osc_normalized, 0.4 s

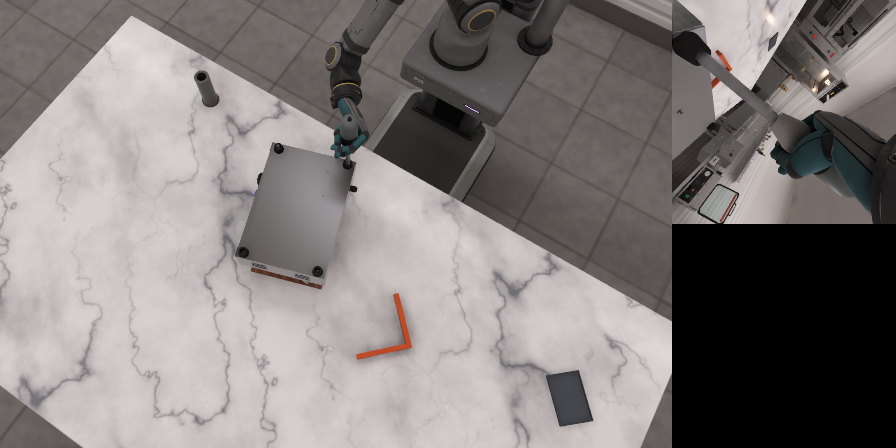R 547 -54 1053, 100 0 -9, 0 100 6, 0, tips 11 39 100, 18 36 101, 2 25 94. Base. Camera 965 206 2072, -27 -17 -95, -54 84 0

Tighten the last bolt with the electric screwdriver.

[-0.001, -0.003, 0.090, 0.000, 0.000, 0.000, 1.00, 0.000, 0.000, 0.000, 0.000, 0.000, 0.000, 0.001, 0.005, 0.009, 0.000, 0.000, 0.000]
